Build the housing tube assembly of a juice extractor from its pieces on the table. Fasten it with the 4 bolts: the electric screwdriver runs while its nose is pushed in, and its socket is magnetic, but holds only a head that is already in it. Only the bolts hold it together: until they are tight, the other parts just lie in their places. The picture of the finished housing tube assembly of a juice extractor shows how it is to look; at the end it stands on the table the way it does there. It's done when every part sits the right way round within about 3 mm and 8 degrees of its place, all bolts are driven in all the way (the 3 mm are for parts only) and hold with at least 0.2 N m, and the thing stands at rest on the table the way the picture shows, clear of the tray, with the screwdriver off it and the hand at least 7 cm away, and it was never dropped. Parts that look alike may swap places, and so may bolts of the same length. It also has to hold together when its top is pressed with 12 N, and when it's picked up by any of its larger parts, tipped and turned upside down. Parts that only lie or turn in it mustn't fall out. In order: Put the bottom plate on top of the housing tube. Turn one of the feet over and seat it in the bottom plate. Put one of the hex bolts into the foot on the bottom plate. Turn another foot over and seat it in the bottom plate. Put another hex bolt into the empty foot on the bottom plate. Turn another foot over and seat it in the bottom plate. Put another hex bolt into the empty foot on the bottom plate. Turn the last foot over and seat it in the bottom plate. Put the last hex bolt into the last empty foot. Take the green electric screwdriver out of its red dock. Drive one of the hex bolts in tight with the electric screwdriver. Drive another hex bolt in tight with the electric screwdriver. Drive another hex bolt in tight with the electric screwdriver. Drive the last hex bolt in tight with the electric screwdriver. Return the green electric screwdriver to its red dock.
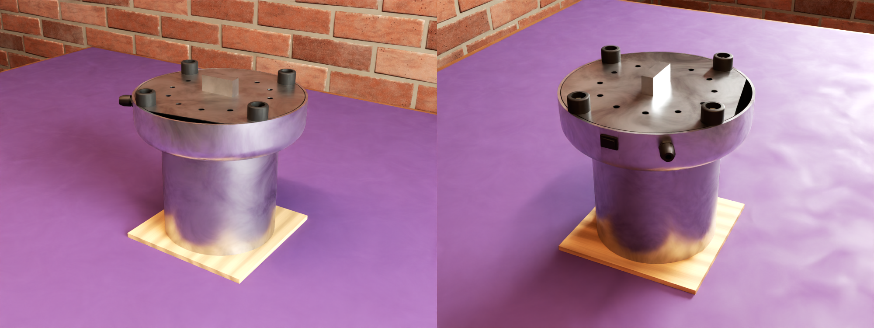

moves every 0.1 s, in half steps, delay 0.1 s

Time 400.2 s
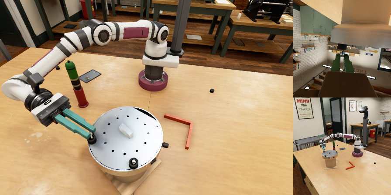C543 R469584303588510453548493588008

hold
hold
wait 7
R500502500
hold
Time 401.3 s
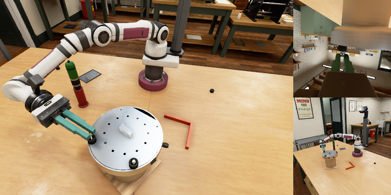C543 R469585303588510453548493588008

R500504500
R500504500
hold
hold
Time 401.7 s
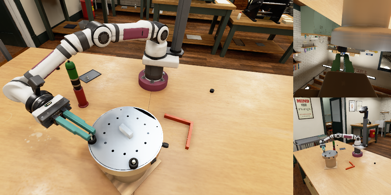C543 R469586303588510453548493588008

hold
hold
hold
R500502500
R500504500
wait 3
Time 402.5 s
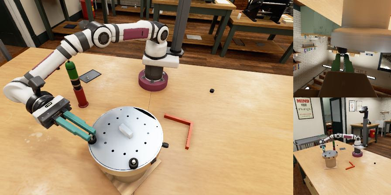C543 R469586303588510453548493588008

hold
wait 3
R499502497503500499500
hold
R500502500
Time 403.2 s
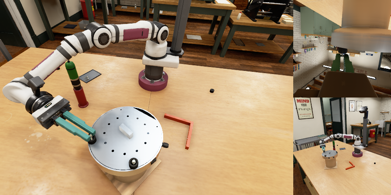C543 R469586302588510453548492588008

hold
hold
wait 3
R500500500497500501500
R502500501495500502500
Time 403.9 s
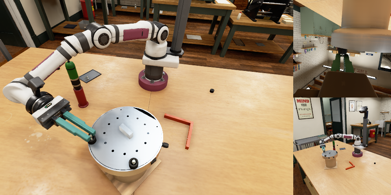C543 R469587303588510453548492587008

R502500501496500500500
hold
hold
hold
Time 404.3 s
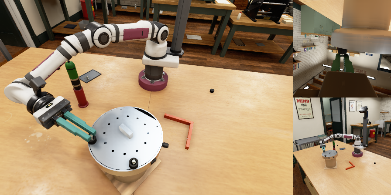C543 R469587303588509453548494588008

hold
hold
R499500502499500502500
hold
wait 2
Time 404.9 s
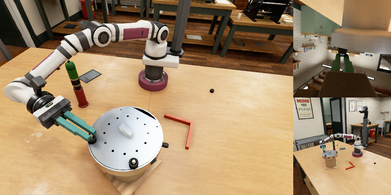C543 R469587303588510453548495588008

hold
hold
R500500500500500500517
hold
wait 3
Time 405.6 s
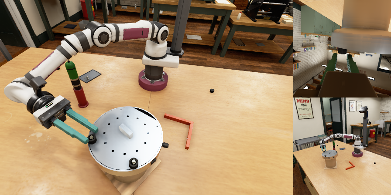C543 R469587303588510453548495588025

hold
hold
hold
hold
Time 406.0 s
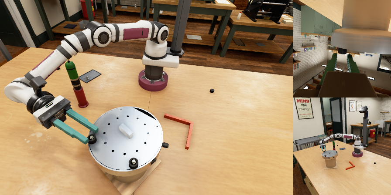C543 R469587303588510453548495588025

hold
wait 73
R500498500
R500494500
R499490502
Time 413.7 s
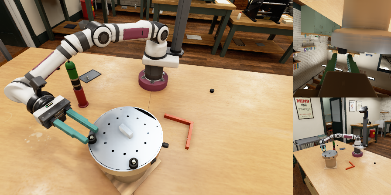C543 R469586303588510453548495588025

R497488503502500501500
R483490511504502506500
R468496522507504509505
R449508539514506514500
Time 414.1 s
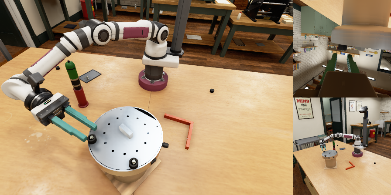C543 R468584304587512452548495587025

R436520551518508520503
R426530560521508523500
R422534565523510524500
R420534571525510524500
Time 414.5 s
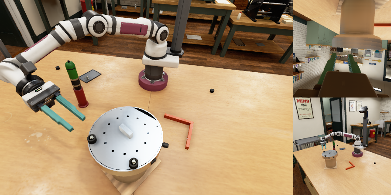C543 R455588314582528450554491584028

R421532575525510524503
R422532578525510524500
R423534580523510524505
R423534580524510522500
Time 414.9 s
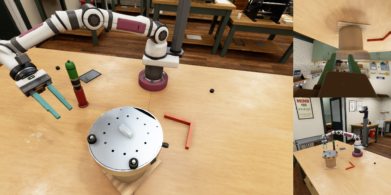C543 R438595329572549450562487577031

R422532582526510522500
R424532583526512522500
R427530582524512522500
R429530580524510522500
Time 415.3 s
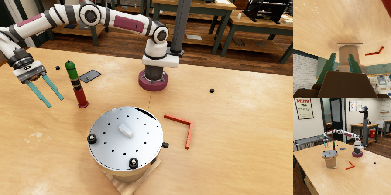C543 R422602346559567455570485570033

R429530582526510522504
R430532585524510522500
R432532590524510522505
R434532591525510520500
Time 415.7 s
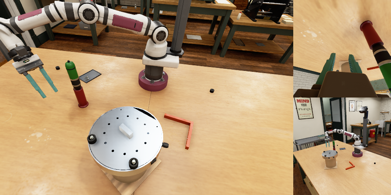C543 R407608363545581463578485561037

R435530593525512520500
R439530595525512520500
R441528595525510520500
R444528599525510520500
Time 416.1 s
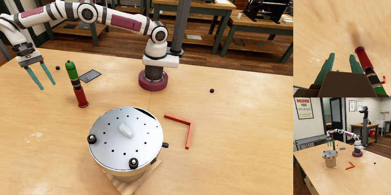C543 R394614382531591473584487552038

R445528601525510520505
R447526602525508520500
R449524603525508520500
R452524601525510520497
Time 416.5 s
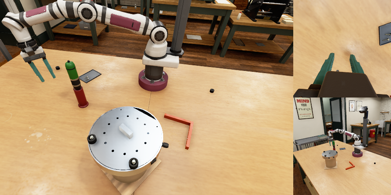C543 R383620403517598487589490545043

R452524601525510520500
R455526605525508518500
R459526604525508518500
R463526604523508517500
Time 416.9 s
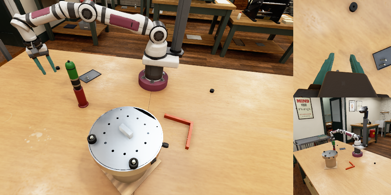C543 R373624425504600503593495537040

R465524604523506517500
R468522597522506517500
R472520586520504514500
R479514563515504510500
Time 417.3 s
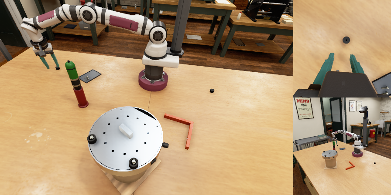C543 R366629446494598518595500532040

R485508539510502508500
R492504521
hold
R499500502502500501500
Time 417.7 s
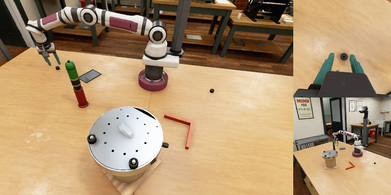C543 R363631455489596525595503530040

hold
hold
hold
hold
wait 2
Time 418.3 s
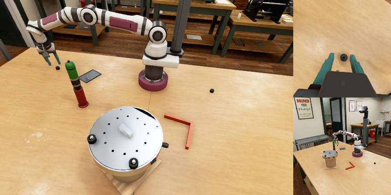C543 R363631456489596526595503530040

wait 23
R500500500500500500503
hold
R500504500504500501494
R504510500506500502500
R506516500507500503489
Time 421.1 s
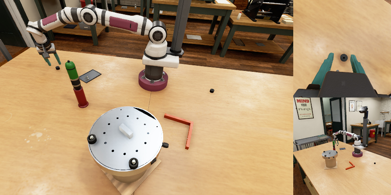C543 R363632456488595527595503530043

R506522500507500503500
R506524500507500503500
R504522500507500503500
R503518499
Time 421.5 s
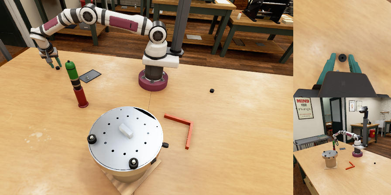C543 R364637456486593533595503530032

R501512498
R500508500
hold
hold
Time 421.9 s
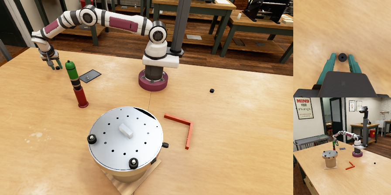C543 R364639456486593533595503530032

R500500500
hold
hold
hold
hold
R500500500500500500468
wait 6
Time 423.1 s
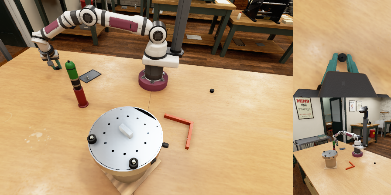C543 R364639456486593533595503530021

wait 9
R500498500496500499500
R501498498492502499500
R505494493484502498500
R507492488475502497500
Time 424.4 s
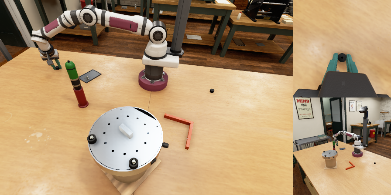C543 R365638455487594531595504530021

R511492483469502497500
R514492480465504496500
R519492473462502494500
R523492466460502494500
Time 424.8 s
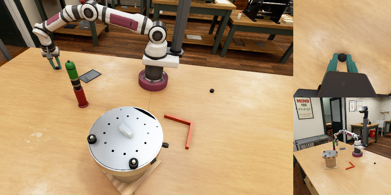C543 R367637452489599512596507527021

R527494461462504494500
R530494460462504492500
R533494457462502492500
R536496454460502492500
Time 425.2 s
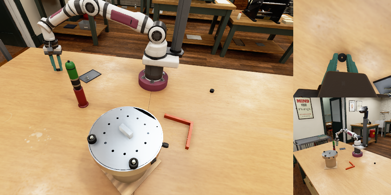C543 R372635444493598483597510522021

R541498453461504490500
R543498452461504490500
R543500452463502490500
R543500452463502490500
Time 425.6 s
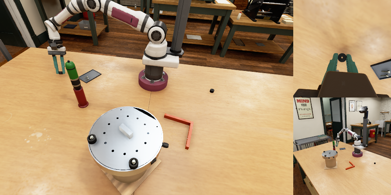C543 R380634435498592461598510517021

R543500454461502490500
R541498460462502488500
R539500463462502488500
R538502467464504489500
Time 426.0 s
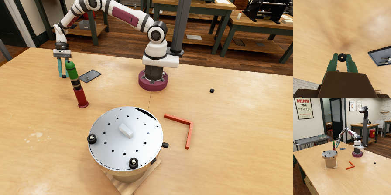C543 R389634425503577436599507513021

R535502470464504489500
R531504475463502486500
R525506479463502486500
R520508482466504489500
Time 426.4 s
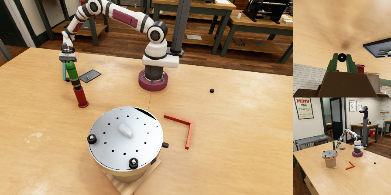C543 R396635419507557418600501510021

R515510488469504491500
R511510493476502491500
R506510496483500494500
R503508497491500497500
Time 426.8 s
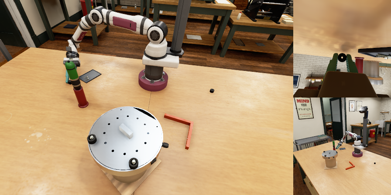C543 R398636417509541409600496508021

R501506498
R500504500
hold
R500504500
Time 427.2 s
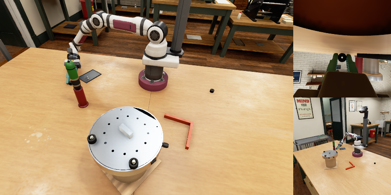C543 R399637417510536407600495508021

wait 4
R500502500
R498502499502500501514
R498502499500500500508
hold
hold
R501500498504500501500
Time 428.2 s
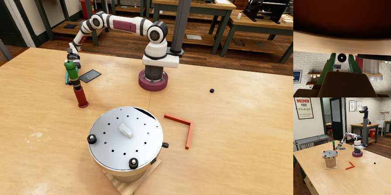C543 R398637417509536407600495508033

R500500500506500500500
R500500500513500500500
R501498503518500503500
R499498502526500503500
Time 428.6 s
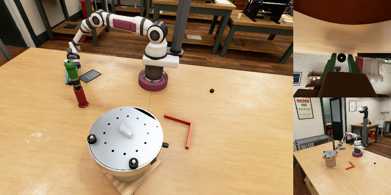C543 R398638417509540409600495508029

R499498502533500504500
R498498499537500503500
R500496500539500504500
R501498498539500504500
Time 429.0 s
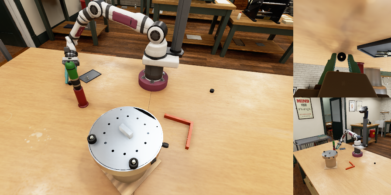C543 R398637417507562422600496506029

R500498500539500504500
R500500500539498504500
R502498501539498504500
R502500501539500504500
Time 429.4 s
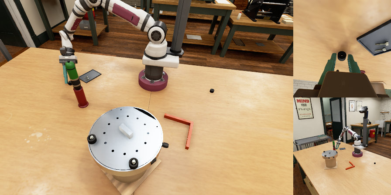C543 R398637417505579439600498505029

R500500500539500504500
R500500500539500504500
R500498500539500504500
R500500500539500504500
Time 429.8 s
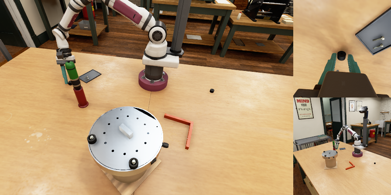C543 R399637417503593463600499505029

R500500500539500504500
R500500500537500503500
R500502500537500503500
R500502500539500504500
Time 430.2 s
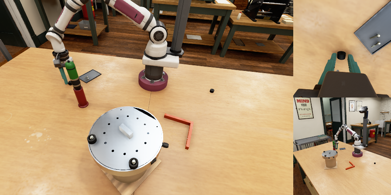C543 R399637417500599489600501505029

R500502500539500504500
R500502500539500504500
R499502502539500504500
R499502502538500506500
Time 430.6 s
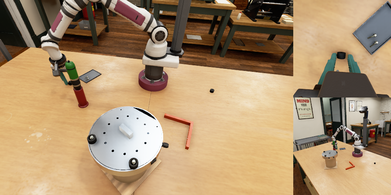C543 R399638418497599516600502506029

R499502502535500504500
R500500500526500503500
R500500500518500503500
R500500500512500502500
